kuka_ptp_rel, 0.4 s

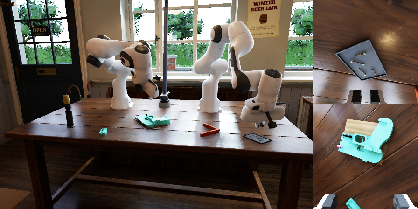R joints 164 -62 -105 83 -39 99 -80, 552 -7 227, -47 -9 -88, 54 75 -37, 74. L joints -19 34 -3 105 -2 56 -6, 599 594 88, -28 -4 -96, 25 -97 -3, 12. Camera 1712 312 474, -94 -21 -25, -21 98 -2

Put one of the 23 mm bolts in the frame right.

L: PTP_REL {A1 4.00, A2 3.31, A3 -1.32, A4 -2.95, A5 -11.61, A6 2.68, A7 -7.65}
